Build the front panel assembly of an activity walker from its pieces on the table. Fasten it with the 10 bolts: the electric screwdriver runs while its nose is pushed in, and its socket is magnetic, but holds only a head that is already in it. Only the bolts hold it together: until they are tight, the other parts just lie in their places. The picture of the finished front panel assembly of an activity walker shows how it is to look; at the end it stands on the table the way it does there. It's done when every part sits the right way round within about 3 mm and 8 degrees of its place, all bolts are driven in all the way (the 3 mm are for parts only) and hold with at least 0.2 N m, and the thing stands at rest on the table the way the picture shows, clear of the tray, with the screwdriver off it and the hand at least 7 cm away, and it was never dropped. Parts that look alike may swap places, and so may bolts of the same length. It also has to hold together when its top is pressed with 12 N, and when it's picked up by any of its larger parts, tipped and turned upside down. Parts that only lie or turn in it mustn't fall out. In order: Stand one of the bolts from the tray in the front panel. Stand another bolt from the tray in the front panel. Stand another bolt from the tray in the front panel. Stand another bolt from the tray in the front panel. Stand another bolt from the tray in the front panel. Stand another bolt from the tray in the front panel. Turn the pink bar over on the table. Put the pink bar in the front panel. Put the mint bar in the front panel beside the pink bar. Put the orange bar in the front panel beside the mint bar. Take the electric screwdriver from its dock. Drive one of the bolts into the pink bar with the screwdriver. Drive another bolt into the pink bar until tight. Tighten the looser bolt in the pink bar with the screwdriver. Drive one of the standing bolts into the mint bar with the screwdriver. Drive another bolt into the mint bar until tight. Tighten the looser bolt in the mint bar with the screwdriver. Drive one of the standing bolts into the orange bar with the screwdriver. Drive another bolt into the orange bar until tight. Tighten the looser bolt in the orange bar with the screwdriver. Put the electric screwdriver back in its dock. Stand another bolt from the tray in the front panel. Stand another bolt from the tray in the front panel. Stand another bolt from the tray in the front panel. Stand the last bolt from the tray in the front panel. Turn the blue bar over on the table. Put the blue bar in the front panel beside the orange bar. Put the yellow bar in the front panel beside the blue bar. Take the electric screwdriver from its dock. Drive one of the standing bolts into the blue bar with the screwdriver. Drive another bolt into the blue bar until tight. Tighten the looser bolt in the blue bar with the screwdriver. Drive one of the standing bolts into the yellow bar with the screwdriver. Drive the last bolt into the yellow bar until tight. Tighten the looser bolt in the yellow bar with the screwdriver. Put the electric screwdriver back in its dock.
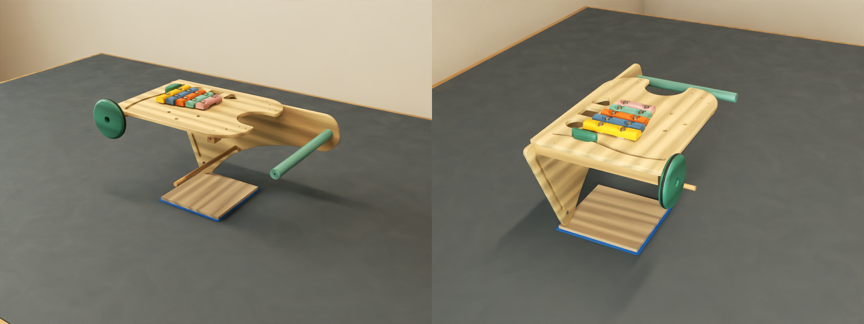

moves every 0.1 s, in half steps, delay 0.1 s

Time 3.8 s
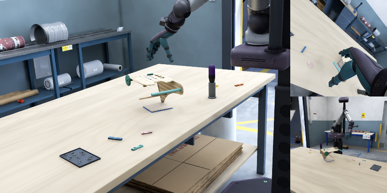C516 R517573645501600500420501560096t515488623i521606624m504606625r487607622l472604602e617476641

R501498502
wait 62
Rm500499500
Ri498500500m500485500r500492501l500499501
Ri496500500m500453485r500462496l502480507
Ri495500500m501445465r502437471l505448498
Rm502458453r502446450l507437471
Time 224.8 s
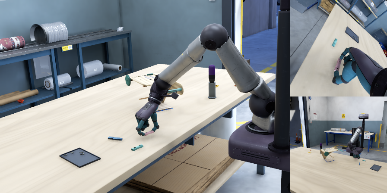C516 R500648621501600501422501437029t516517609i516577610m507545562r490543556l478542551e568545589

R509420583500514500500
R510414594500516500500
R509410597500518500500
R510410599500518500500t499502499
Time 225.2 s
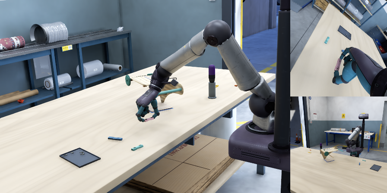C516 R501637633500600500418500442029t516517609i516577610m507545562r490543556l478542551e570543592

R510410599500518500500
R509410602500518500500
R512412605500518500500
R513422611500516500500t501502500
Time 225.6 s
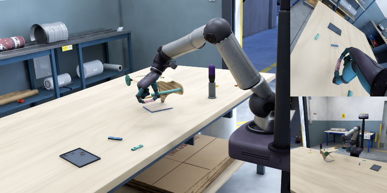C516 R502621650500600500412500452029t515517609i516577610m507545562r490543556l478542551e571542598

R517434616500514500500
R515448624
R513462628
R512476631
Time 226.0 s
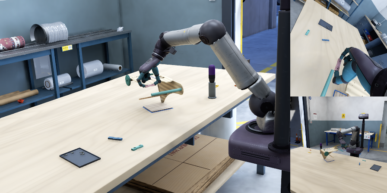C516 R504609670500600500409500459029t516517609i516577610m507545562r490543556l478542551e568545607

R513486633
R514494630
R516498626
R516500614
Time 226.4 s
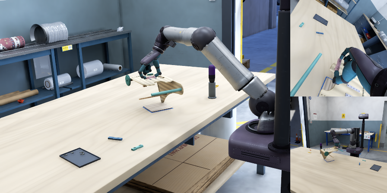C516 R506606693501600500409501459029t516517609i516577610m507545562r490543556l478542551e562553626

R514502601
R512508576
R508512552
R505512530
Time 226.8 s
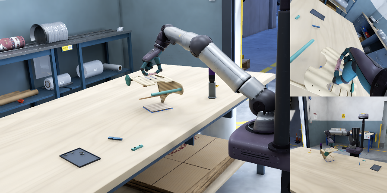C516 R508606711501600500409501459029t516517609i516577610m507545562r490543556l478542551e563563644

R501508516
hold
R502500503
R503498501t500502499
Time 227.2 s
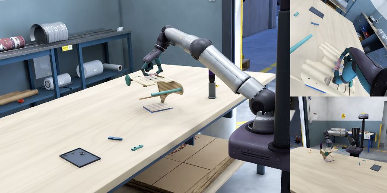C516 R508608715500600500409500459029t516517609i516577610m507545562r490543556l478542551e564567649

hold
Ri500497499
hold
hold
